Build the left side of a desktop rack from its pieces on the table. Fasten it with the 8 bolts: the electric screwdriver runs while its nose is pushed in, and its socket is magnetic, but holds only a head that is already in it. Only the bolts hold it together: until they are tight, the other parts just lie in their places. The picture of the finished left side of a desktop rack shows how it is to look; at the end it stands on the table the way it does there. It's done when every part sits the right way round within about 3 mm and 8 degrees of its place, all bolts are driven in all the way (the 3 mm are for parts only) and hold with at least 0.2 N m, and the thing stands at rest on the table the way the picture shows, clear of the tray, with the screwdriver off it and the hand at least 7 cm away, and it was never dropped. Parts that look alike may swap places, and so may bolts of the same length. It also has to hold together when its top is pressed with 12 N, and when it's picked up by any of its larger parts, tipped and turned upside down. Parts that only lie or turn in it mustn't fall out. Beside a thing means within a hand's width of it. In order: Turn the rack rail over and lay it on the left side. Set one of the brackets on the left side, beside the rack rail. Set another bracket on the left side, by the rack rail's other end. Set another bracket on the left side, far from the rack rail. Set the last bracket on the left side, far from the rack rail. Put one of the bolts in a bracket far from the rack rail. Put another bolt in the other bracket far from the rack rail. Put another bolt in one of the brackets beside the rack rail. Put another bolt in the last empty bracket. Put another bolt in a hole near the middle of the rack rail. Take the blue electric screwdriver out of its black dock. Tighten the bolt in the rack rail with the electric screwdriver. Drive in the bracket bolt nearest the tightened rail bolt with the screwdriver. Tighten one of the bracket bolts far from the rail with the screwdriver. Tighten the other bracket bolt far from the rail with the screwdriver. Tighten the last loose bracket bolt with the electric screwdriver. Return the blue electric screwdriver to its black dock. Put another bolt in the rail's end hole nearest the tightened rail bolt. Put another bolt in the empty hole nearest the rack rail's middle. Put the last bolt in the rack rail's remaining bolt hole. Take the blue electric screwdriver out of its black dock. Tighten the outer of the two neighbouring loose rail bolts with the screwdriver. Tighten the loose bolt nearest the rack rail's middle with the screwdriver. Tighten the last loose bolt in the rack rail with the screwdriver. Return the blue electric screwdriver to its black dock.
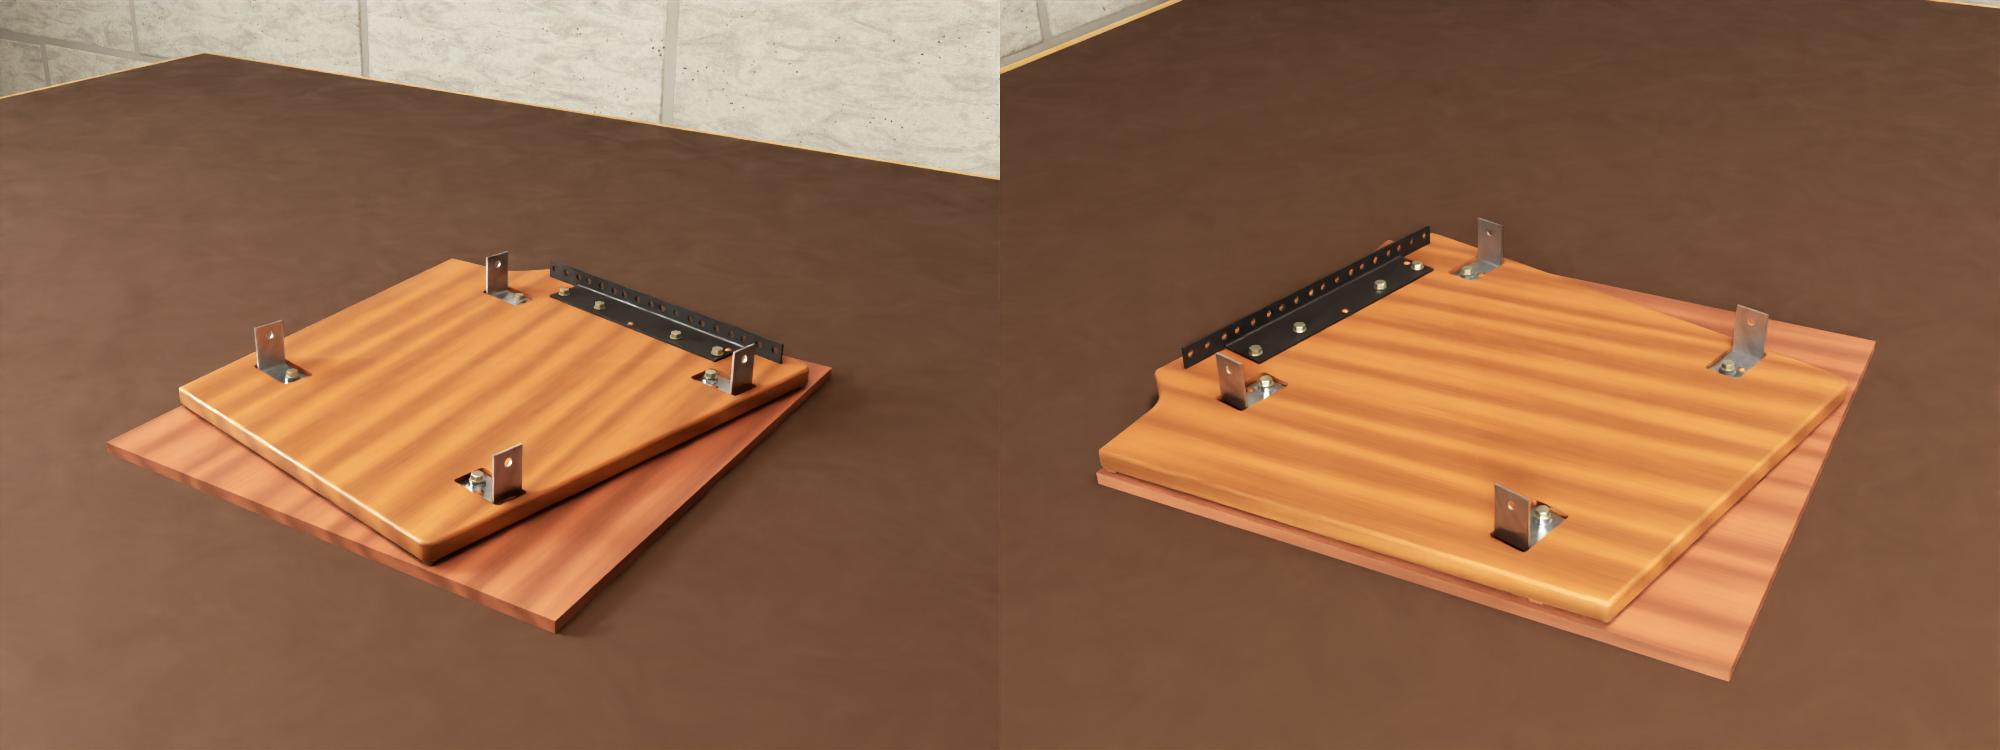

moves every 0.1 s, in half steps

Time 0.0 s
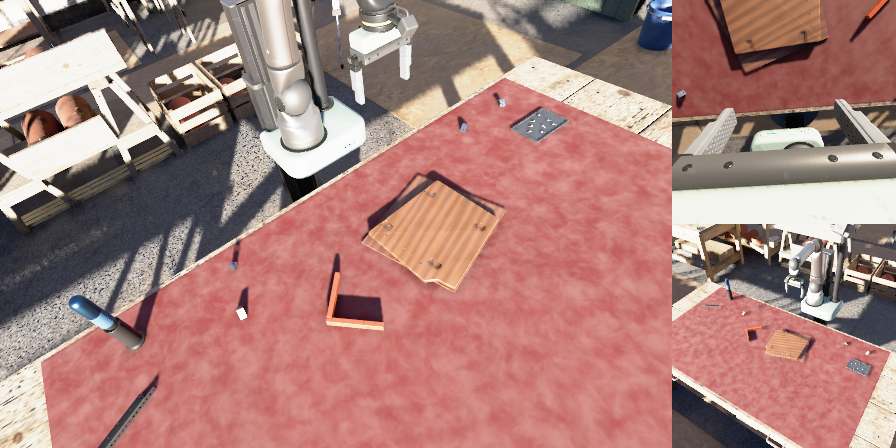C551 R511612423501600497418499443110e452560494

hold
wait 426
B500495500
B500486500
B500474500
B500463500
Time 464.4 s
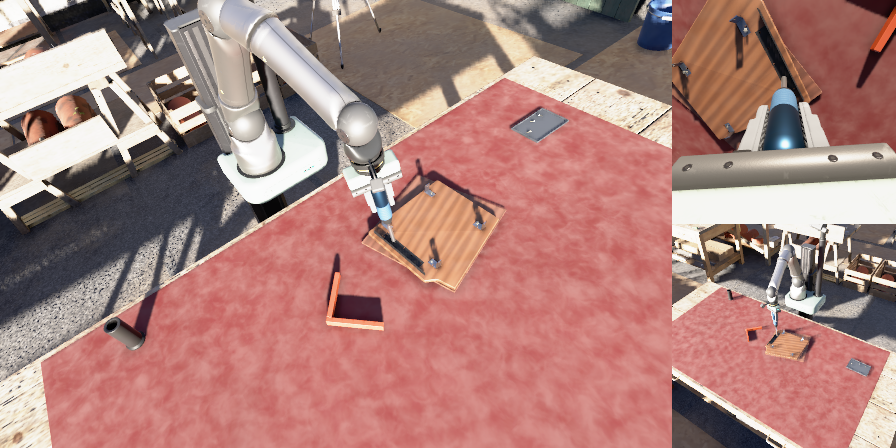C551 R505663386513599496404511475032e435569446

R525496503501500520500
R525496503501500520500
R521496503500500516500
R512498500
R504500501500500502500
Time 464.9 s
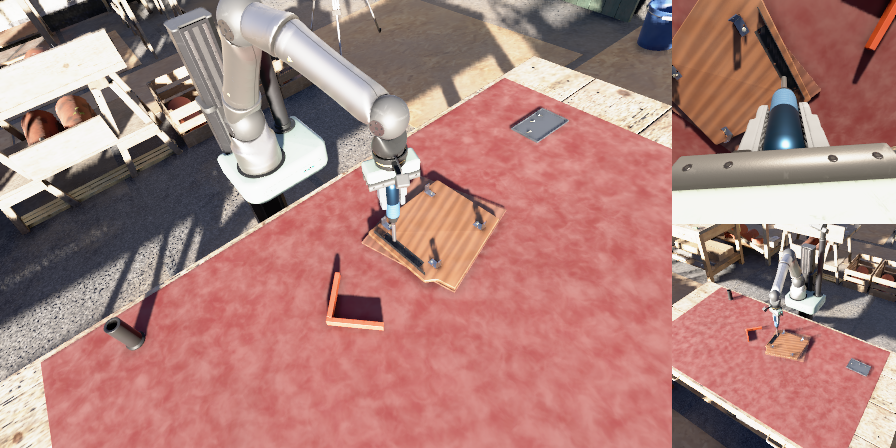C551 R510662386500600496403499475032e443573443

R500502500
hold
hold
hold
hold
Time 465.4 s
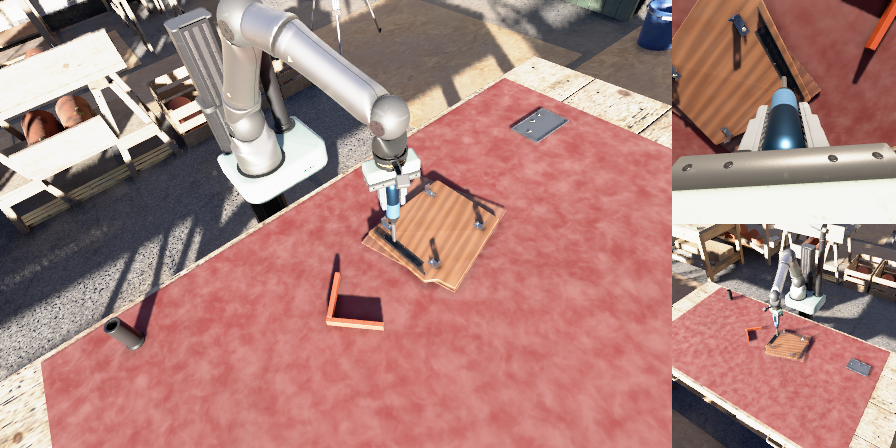C551 R510663386500600496403499475032e443573443

hold
hold
hold
hold
hold
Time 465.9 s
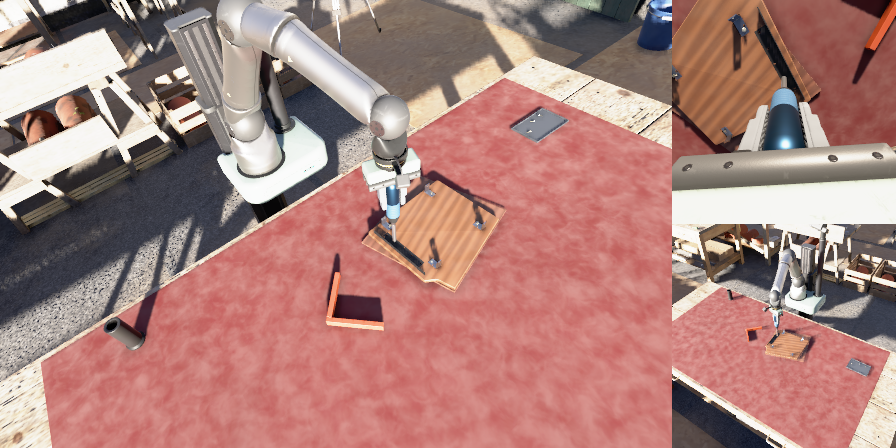C551 R510663386500600496403499475032e443573443

hold
hold
hold
hold
hold
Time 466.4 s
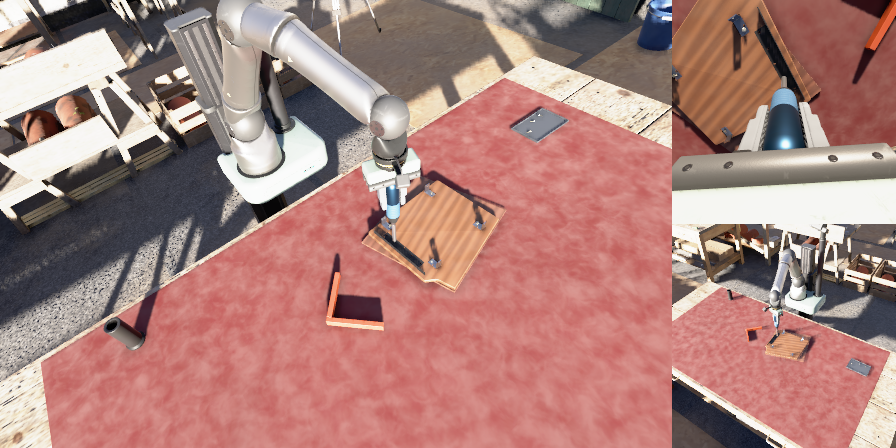C551 R510663386500600496403499475032e443573443

hold
hold
hold
hold
hold
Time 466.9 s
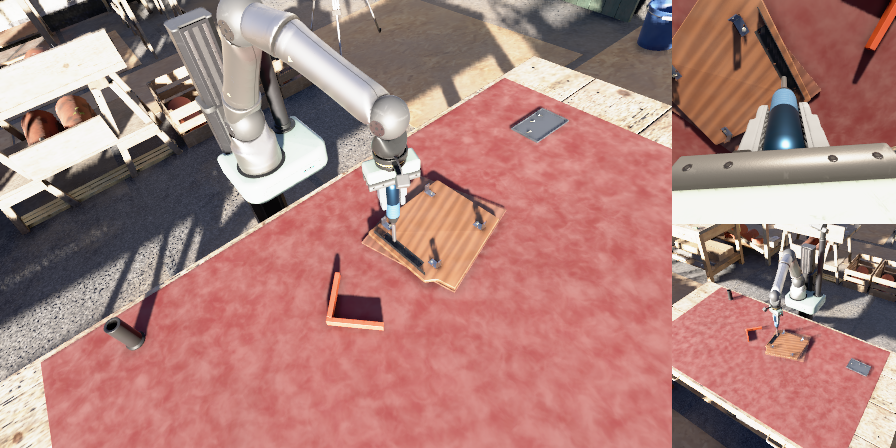C551 R510663386500600496403499475032e443573443

hold
hold
hold
hold
hold
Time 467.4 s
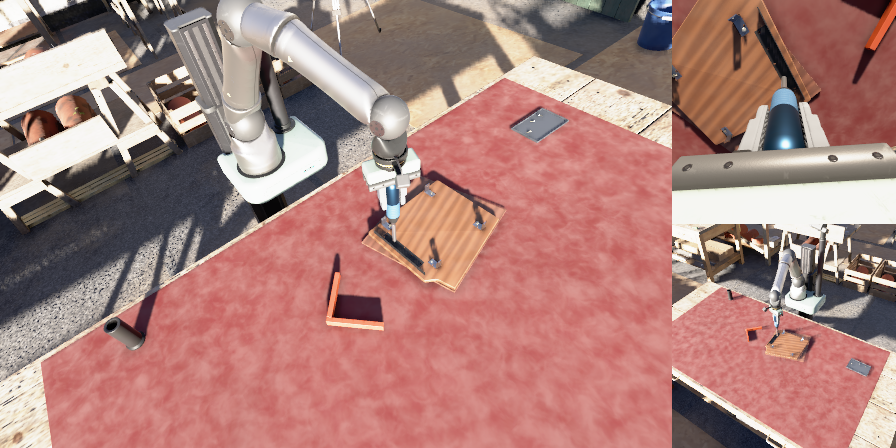C551 R510663386500600496403499475032e443573443

hold
hold
hold
hold
hold
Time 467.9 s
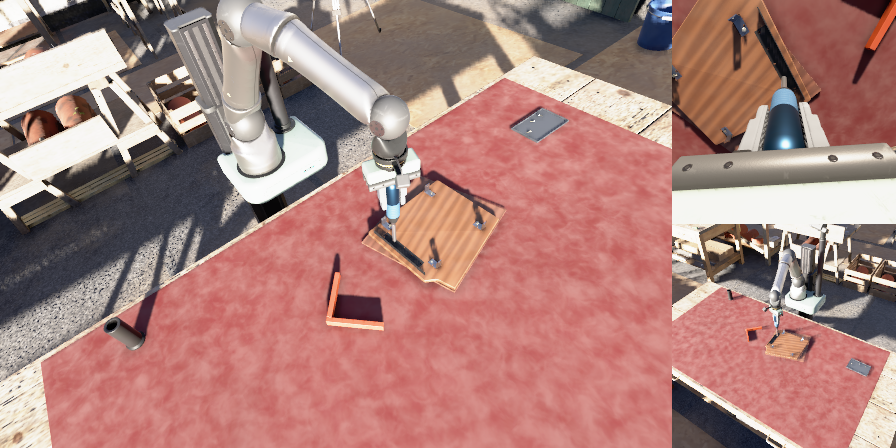C551 R510663386500600496403499475032e443573443

hold
hold
hold
hold
hold
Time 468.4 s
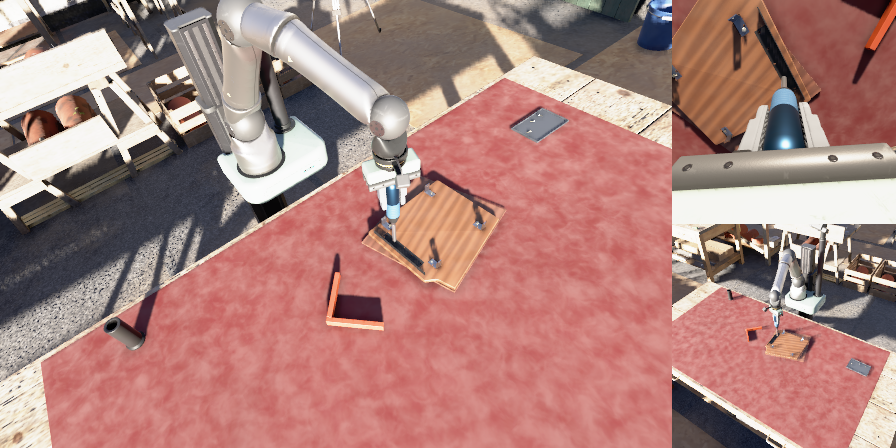C551 R510663386500600496403499475032e443573443

hold
hold
hold
hold
hold
hold
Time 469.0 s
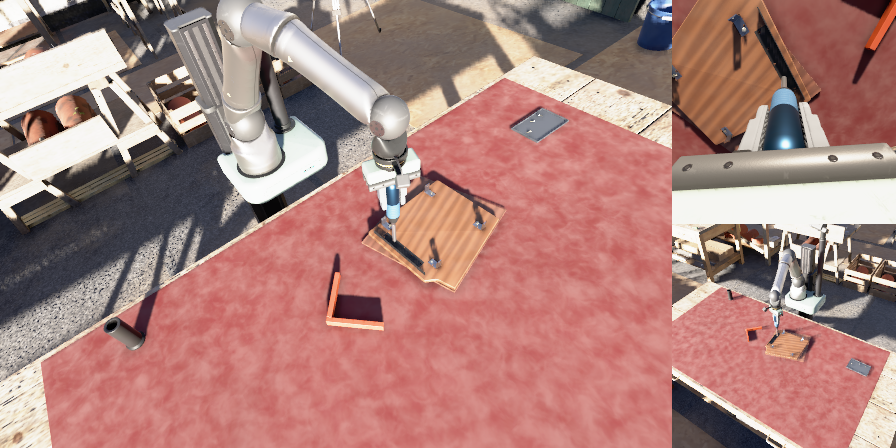C551 R510663386500600496403499475032e443573443

hold
hold
hold
hold
hold
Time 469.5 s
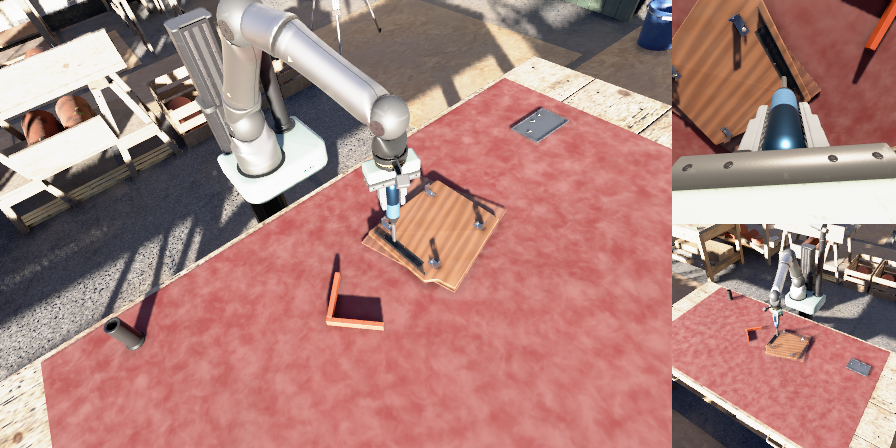C551 R510663386500600496403499475032e443573443

hold
hold
hold
hold
hold
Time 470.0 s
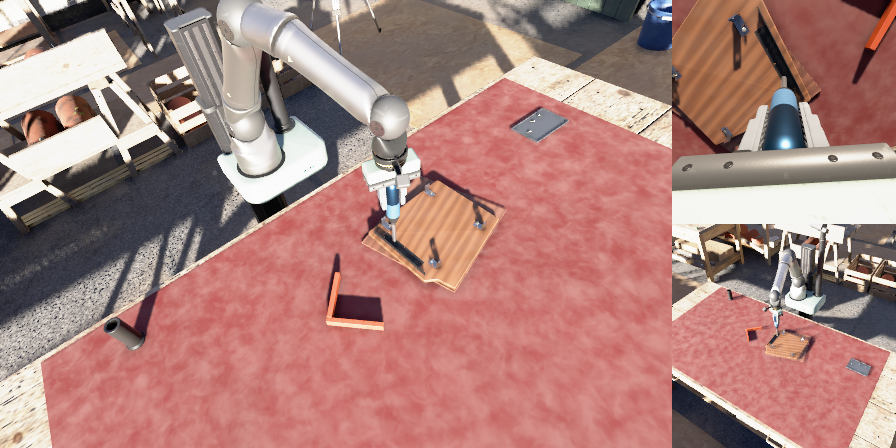C551 R510663386500600496403499475032e443573443

hold
hold
hold
hold
hold
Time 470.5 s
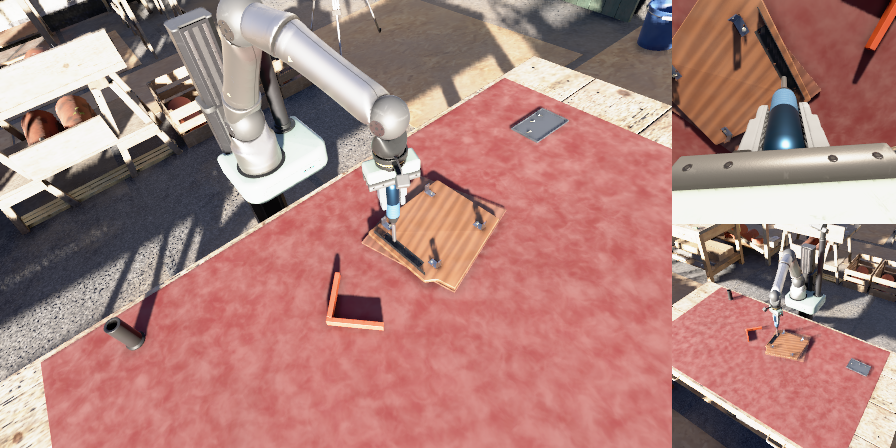C551 R510663386500600496403499475032e443573443

hold
hold
hold
hold
hold
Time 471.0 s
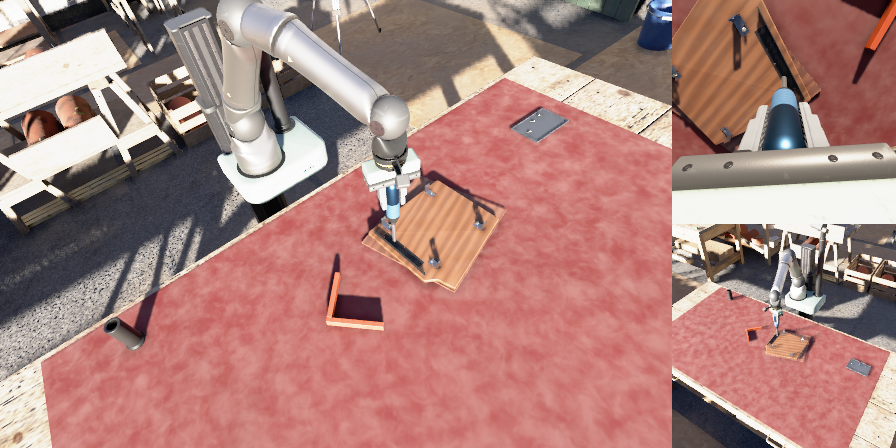C551 R510663386500600496403499475032e443573443

hold
hold
hold
hold
hold
hold
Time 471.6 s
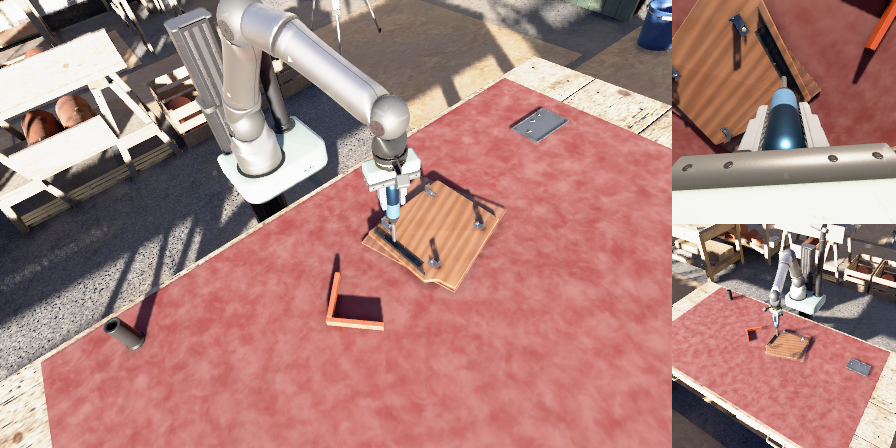C551 R510663386500600496403499475032e443573443

hold
hold
hold
hold
hold
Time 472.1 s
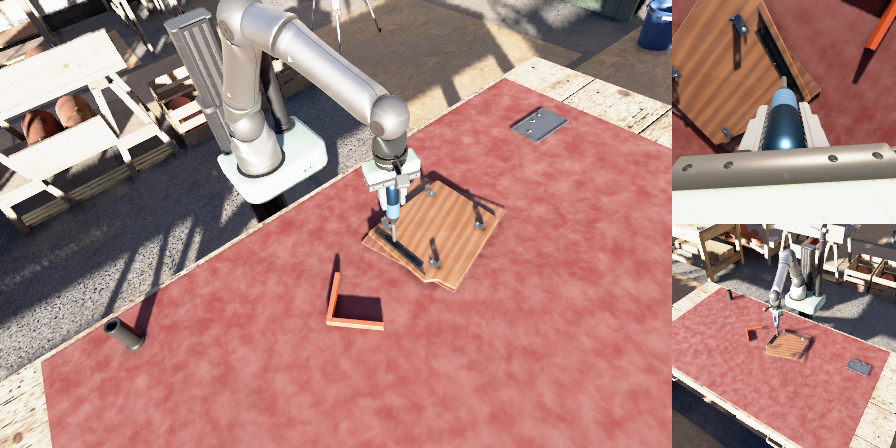C551 R510663386500600496403499475032e443573443

hold
hold
R500502500
R500504498
hold
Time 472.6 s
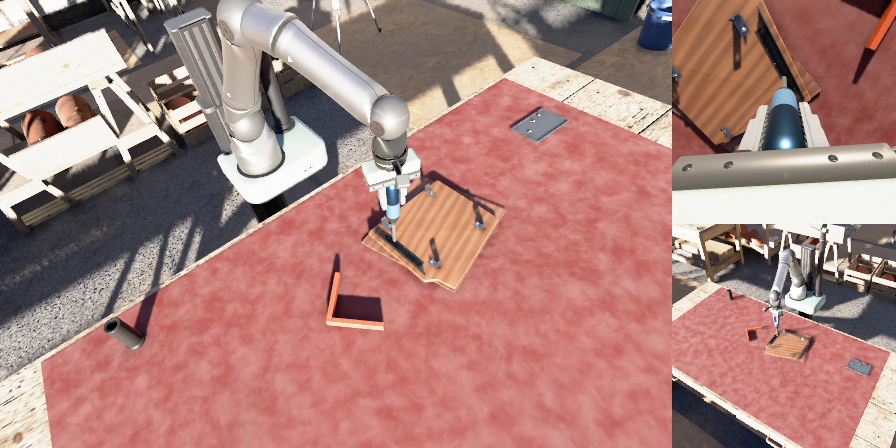C551 R510663386500600496403499475032e443573443

R502506498
R502508498
R502508498500500500500
hold
R500508500
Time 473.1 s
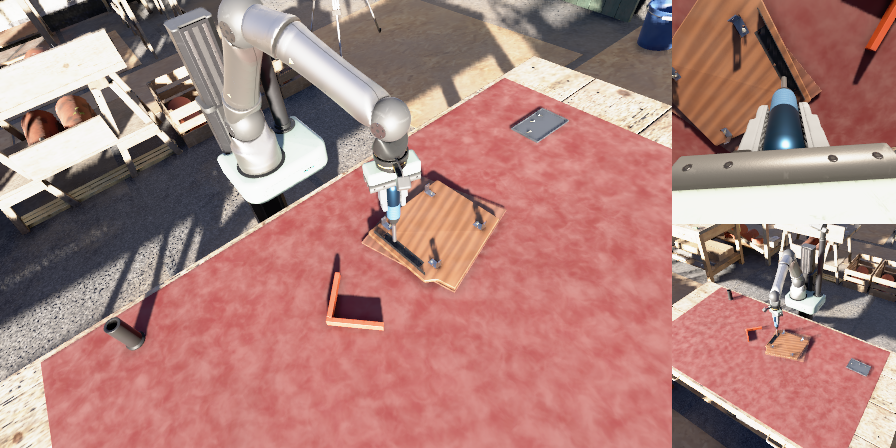C551 R510663386500600497403499475032e444573442

hold
hold
hold
R502508500
hold
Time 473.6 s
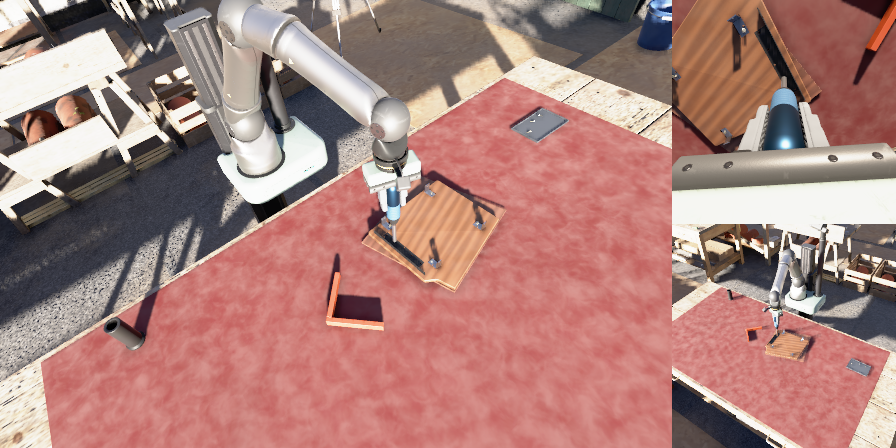C551 R510664386500600497403499475032e444573442

hold
R500508500
hold
R500508502
hold
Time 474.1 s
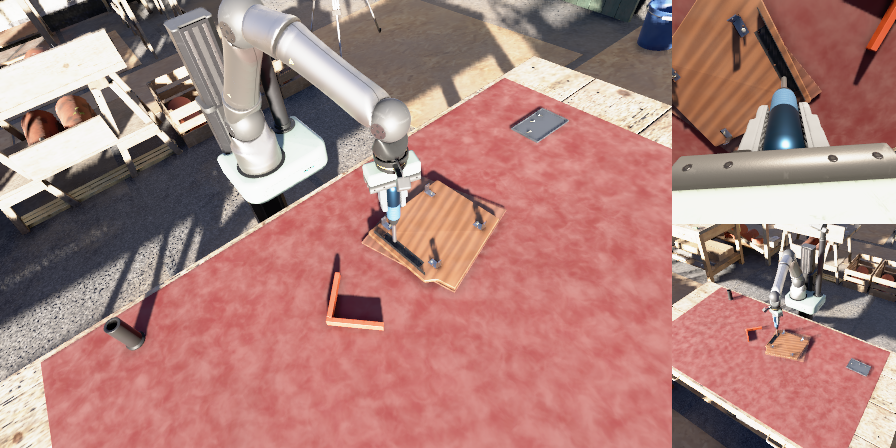C551 R510664386500600496403499475032e444573442

hold
R500508500
hold
hold
hold
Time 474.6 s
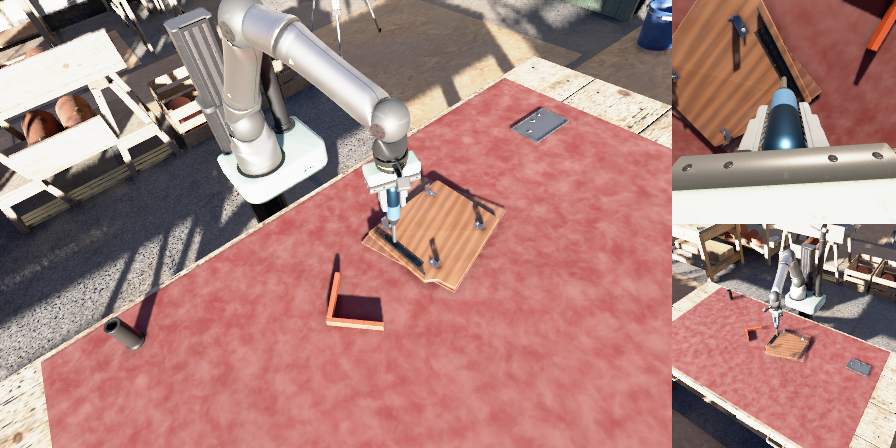C551 R510664386500600496403499475032e444573442

R500508500
hold
hold
R500508500
hold
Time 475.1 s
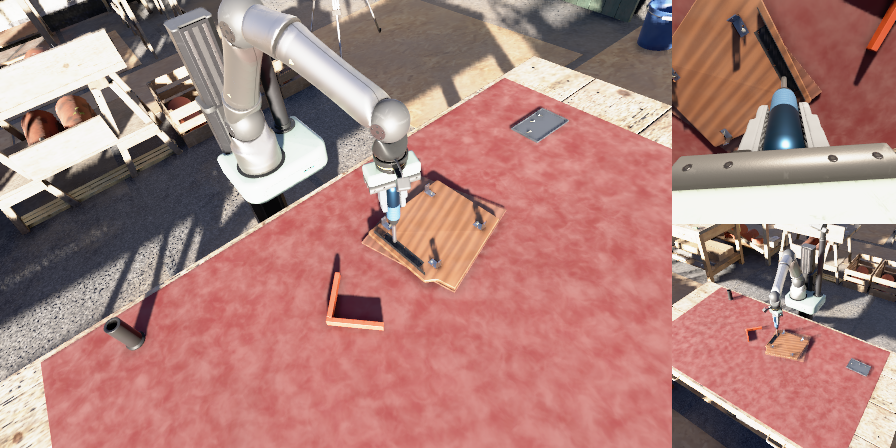C551 R510664386500600496403499475032e444573442

R502510500
hold
hold
hold
hold
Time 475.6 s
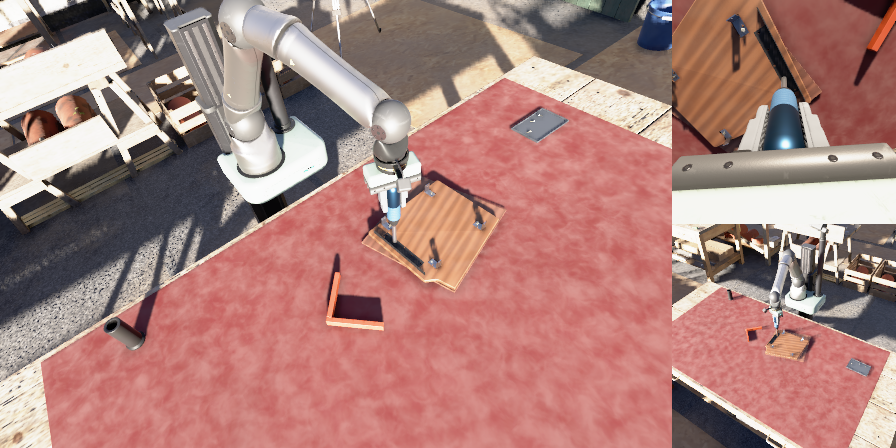C551 R510665386499600497403499475032e444574442

hold
hold
hold
hold
hold
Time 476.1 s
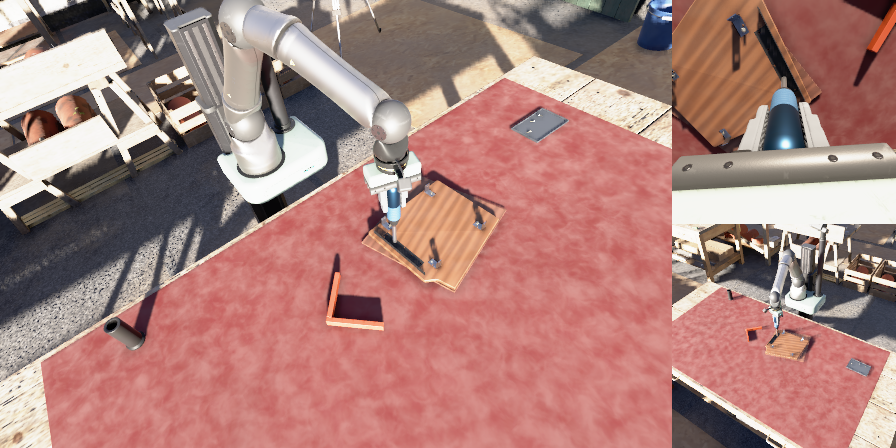C551 R510665386499600496403498474032e444574442

hold
hold
hold
hold
hold
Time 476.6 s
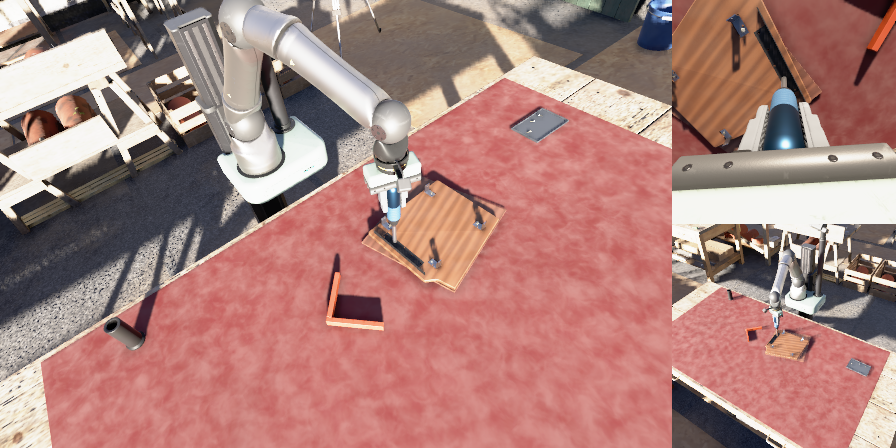C551 R510665386499600497403499475032e444574442

hold
hold
hold
hold
hold
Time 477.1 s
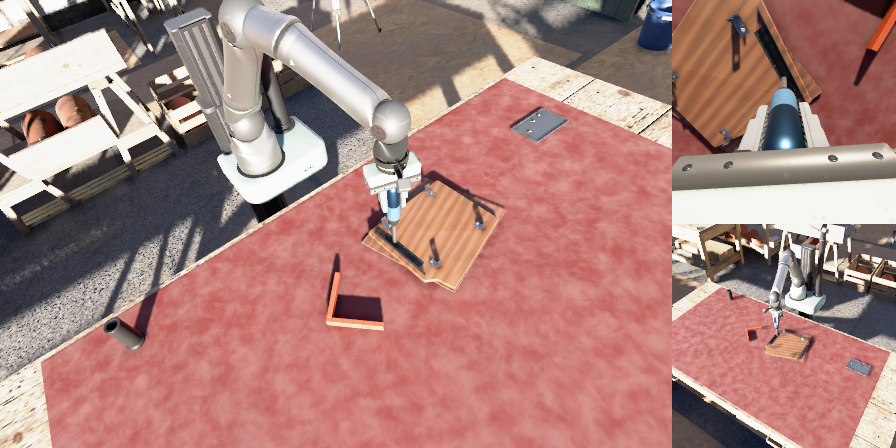C551 R510665386499600497403499475032e444574442

hold
hold
hold
hold
hold
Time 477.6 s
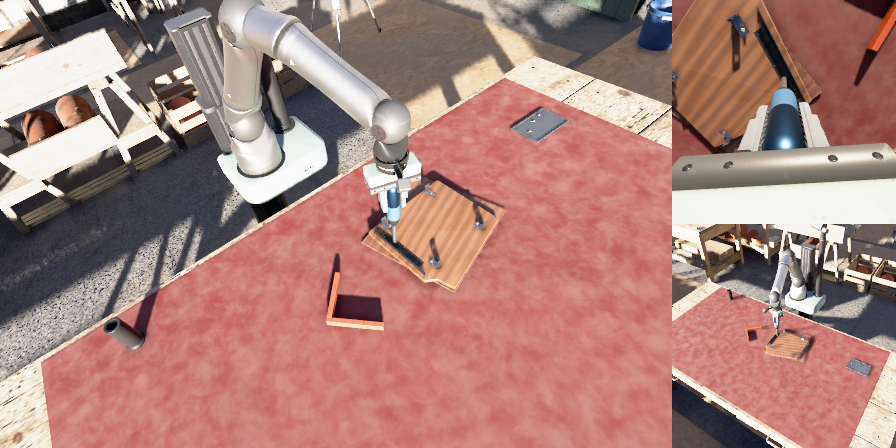C551 R510665386499600497403499475032e444574442

hold
hold
hold
hold
hold
